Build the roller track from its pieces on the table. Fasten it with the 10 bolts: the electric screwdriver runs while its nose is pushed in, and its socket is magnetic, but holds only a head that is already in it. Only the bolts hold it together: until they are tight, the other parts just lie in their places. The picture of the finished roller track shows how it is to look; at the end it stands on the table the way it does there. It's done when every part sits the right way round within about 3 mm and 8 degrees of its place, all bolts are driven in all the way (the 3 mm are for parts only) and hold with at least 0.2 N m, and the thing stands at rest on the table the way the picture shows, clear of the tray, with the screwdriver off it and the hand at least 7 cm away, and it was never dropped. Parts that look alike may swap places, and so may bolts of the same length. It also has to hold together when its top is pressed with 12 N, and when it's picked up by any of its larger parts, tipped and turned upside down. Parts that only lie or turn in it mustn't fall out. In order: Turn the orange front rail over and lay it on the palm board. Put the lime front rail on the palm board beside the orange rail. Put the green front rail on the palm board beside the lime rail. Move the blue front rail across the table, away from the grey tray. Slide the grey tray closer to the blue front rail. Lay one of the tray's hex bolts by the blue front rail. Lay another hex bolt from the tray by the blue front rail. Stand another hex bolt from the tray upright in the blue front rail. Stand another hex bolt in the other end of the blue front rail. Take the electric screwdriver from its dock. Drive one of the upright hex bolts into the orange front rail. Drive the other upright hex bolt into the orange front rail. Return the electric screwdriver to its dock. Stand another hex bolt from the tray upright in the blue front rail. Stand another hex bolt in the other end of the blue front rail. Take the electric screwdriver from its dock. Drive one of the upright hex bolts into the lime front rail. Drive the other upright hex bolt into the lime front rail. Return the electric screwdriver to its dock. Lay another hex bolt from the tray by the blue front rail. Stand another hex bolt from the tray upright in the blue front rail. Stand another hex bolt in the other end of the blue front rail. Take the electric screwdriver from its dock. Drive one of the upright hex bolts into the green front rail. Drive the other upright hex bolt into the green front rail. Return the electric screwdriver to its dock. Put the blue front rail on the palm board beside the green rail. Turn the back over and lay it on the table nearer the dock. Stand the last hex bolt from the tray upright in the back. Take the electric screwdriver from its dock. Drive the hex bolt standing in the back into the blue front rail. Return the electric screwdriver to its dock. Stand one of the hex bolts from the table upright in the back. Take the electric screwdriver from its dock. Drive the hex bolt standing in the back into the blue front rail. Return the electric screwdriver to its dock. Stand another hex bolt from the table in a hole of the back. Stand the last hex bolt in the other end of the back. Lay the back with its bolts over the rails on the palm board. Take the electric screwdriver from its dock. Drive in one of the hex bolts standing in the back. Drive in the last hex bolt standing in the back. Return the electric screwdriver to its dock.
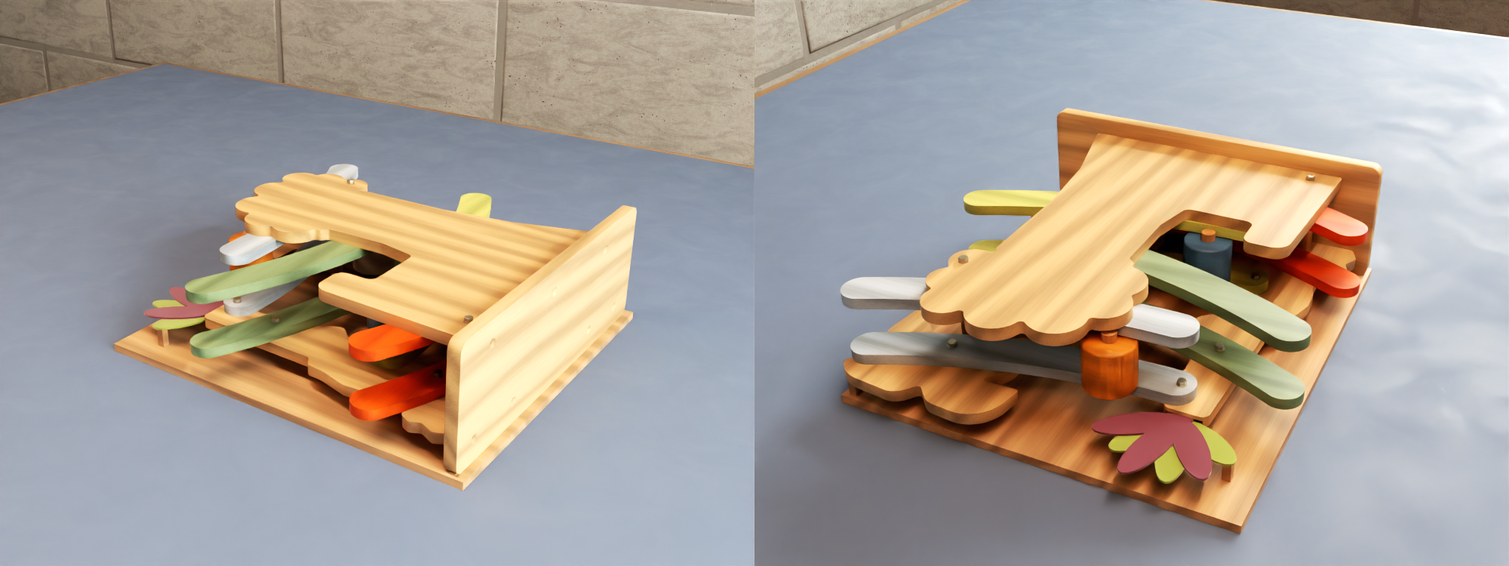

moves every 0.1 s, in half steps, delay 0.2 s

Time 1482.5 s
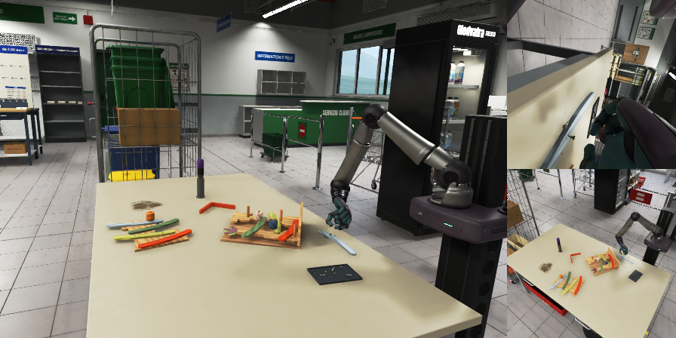C513 R582631582433555450560502420005t518533607i519561608m506544574r490540566l479539560e620520598

R503498499
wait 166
R501496498502496501500
R501494496504494501500
R498486489506486502500
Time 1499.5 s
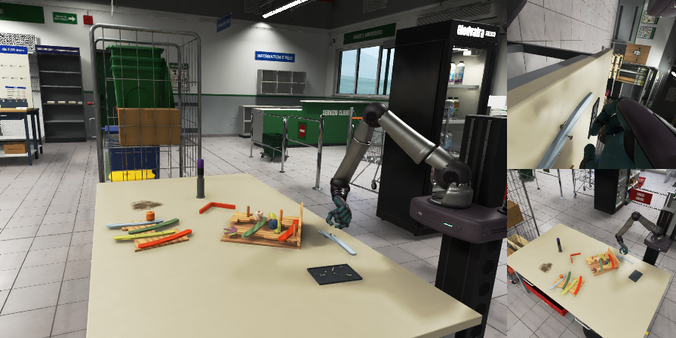C513 R582631582433556451560502420005t518533607i519561608m506544574r490540566l479539560e620519597

R495480482509480504500
R489474473513470506500
R486470467513464509500
R482468462514460512500
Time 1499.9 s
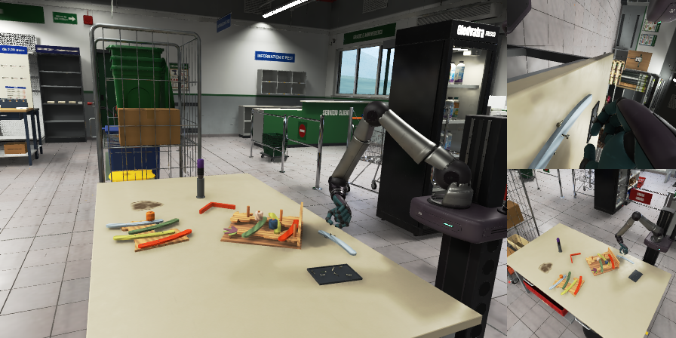C513 R582628580437557447567506426005t518533607i519561608m506544574r490540566l479539560e620517593

R484470458513458513500
R485472461511458517500
R485474461510458518500
R485476464508460520500
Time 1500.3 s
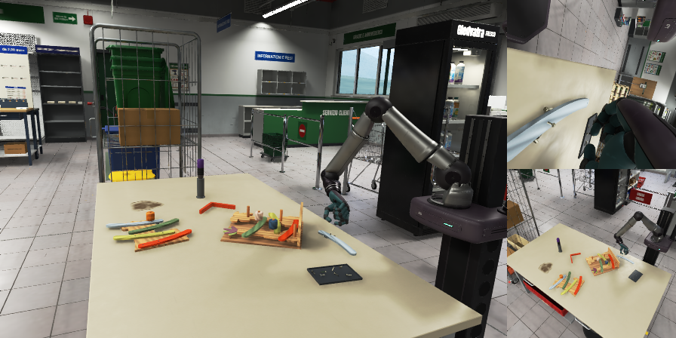C513 R579623573447558438582516445005t518533607i519561608m506544574r490540566l479539560e619513586

R485478464507460522500
R486482467507460522500
R488486468506460523500
R485488468506460523500
